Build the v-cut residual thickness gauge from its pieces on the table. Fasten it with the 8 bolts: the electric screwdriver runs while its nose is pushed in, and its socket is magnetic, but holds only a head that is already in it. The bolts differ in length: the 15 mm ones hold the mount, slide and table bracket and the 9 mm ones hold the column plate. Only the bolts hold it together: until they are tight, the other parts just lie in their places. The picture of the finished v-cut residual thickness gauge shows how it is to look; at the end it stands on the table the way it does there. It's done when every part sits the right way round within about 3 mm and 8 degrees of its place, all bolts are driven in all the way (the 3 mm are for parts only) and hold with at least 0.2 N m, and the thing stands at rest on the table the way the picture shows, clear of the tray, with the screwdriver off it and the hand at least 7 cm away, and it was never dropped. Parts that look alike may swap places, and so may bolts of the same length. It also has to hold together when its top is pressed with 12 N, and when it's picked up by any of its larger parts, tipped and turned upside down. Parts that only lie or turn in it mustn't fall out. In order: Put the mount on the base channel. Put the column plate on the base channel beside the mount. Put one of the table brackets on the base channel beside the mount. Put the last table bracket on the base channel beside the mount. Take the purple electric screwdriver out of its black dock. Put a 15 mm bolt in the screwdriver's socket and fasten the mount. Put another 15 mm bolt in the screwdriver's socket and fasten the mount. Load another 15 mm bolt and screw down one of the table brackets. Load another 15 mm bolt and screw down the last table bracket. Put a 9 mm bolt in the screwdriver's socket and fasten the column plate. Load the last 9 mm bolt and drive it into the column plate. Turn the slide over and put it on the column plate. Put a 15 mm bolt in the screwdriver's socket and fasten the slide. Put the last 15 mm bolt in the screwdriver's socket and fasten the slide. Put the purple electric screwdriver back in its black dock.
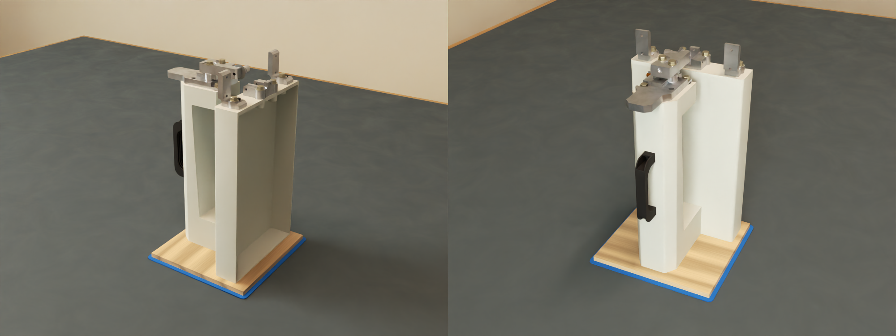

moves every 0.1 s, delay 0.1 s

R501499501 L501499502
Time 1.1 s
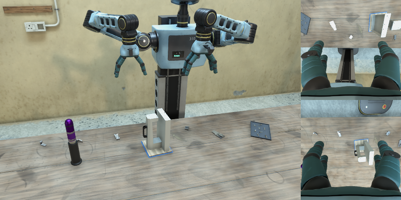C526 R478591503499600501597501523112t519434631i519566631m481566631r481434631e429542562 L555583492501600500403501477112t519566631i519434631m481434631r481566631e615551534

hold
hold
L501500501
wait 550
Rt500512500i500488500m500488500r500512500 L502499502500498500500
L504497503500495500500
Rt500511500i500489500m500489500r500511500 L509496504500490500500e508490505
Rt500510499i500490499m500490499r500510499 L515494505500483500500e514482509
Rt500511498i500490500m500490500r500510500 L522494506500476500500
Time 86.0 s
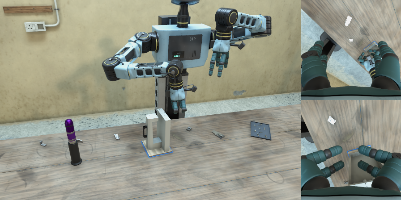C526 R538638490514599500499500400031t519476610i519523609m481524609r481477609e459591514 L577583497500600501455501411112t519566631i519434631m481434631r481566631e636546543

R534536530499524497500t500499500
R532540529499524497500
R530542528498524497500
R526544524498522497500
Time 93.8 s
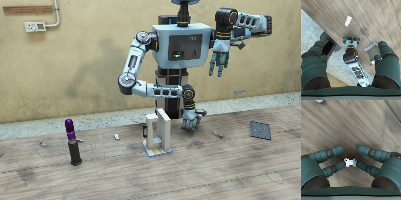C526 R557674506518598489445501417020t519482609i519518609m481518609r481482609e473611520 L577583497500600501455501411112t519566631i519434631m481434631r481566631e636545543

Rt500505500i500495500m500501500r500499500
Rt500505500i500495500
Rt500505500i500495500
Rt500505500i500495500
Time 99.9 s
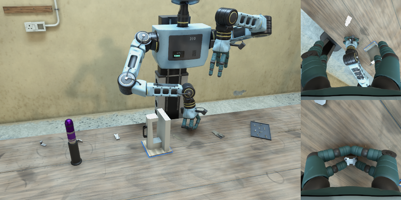C526 R557672506518598489445501417000t519494608i519506608m481516609r481484609e472611519 L577583497500600501455501411112t519566631i519434631m481434631r481566631e636545543

hold
hold
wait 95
R499498501
R499496501500499500500
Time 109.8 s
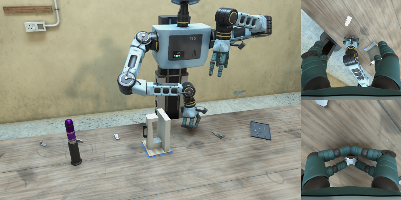C526 R557670506518598489445501417000t519494608i519506608m481516609r481484609e472610519 L577583497500600501455501411112t519566631i519434631m481434631r481566631e636545543

R498492500500498500500
R497488499500496500500
R495483496500494500500
R494479495500492501500
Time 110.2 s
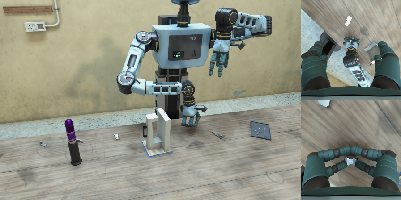C526 R557668505518598490447501415000t519494608i519506608m481516609r481484609e472609519 L577583497500600501455501411112t519566631i519434631m481434631r481566631e636545543

R493474493501490501500
R491470492501489501500t500504498i500495496m500493496r500507496
R488467489501487501500
R485464488501485501500e488478492
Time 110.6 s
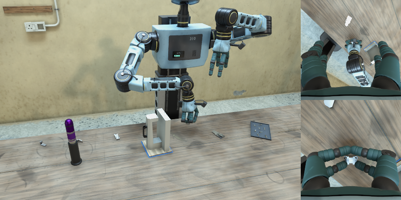C526 R553657502518598493460501408000t519494608i519506608m481516608r481485609e468604516 L577583497500600501455501411112t519566631i519434631m481434631r481566631e636545543

R482464485501483502500
R479465484501483502500
R478467483501482502500
R476469481500483502500
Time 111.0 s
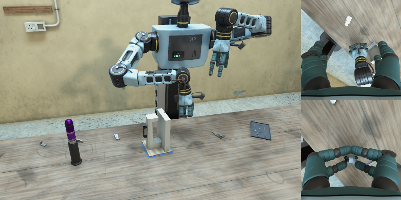C526 R548647497518598497476501403000t519495608i519506608m481516608r481485609e464598515 L577583497500600501455501411112t519566631i519434631m481434631r481566631e636546543

R475470481501483502500
R473470481500483502500
R472471480501483502500
R471473480500483502500
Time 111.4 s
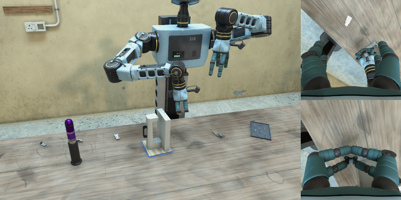C526 R539636491517599500497501400000t519495608i519506608m481516608r481485609e459592515 L577583497500600501455501411112t519566631i519434631m481434631r481566631e636545543

R472476479500483502500
R473479479500483502500
R476484481500485502500
R479488484500487502500
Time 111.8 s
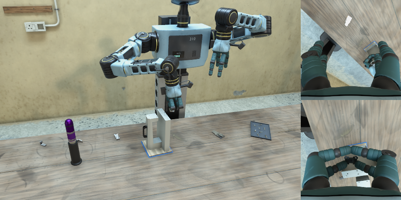C526 R528628482514599504520501402000t519495608i519506608m481516608r481485609e454586516 L577583497500600501455501411112t519566631i519434631m481434631r481566631e636545543

R482492487500489502500
R484496489500491501500
R487500492500493501500
R491502494499495501500
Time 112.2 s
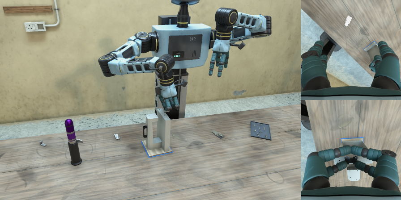C526 R522626478513599506530502405000t519495608i519506608m481516608r481485609e453585516 L577583497500600501455501411112t519566631i519434631m481434631r481566631e636545543

R495503497
R498503499
R499503500
hold
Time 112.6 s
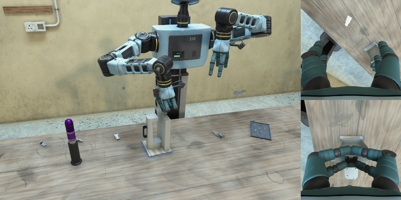C526 R520627476512599505533501406000t519495608i519506608m481516608r481485609e452585517 L577583497500600501455501411112t519566631i519434631m481434631r481566631e636545543

R500501501
hold
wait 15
R500500501500499500500
R500500501501499498500
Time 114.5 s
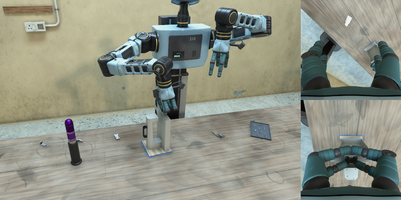C526 R520627476512599505533501406000t519495608i519506608m481516608r481485609e452585517 L577583497500600501455501411112t519566631i519434631m481434631r481566631e636545543

R500500501502499496500
R500500501503499494500
R500500500503499492500e495499503
R500501501503499494500
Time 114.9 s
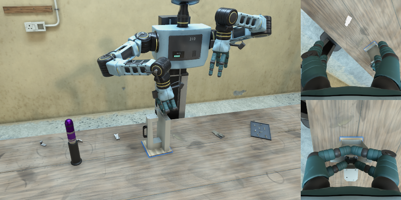C526 R520628476516598508535502406000t519495608i519506608m481516608r481485609e452586517 L577583497500600501455501411112t519566631i519434631m481434631r481566631e636545543

R500502501
hold
hold
R501500501
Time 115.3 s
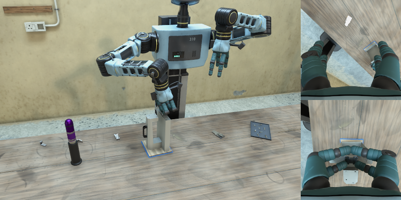C526 R520628476520597510535503407000t519495608i519506608m481516608r481485609e450585518 L577583497500600501455501411112t519566631i519434631m481434631r481566631e636546543

hold
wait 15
Rt500502498i500496497m500495497r500506496
Rt500494500i500504500m500500499r500501498
Rt500485501i500515501m500507500r500494500
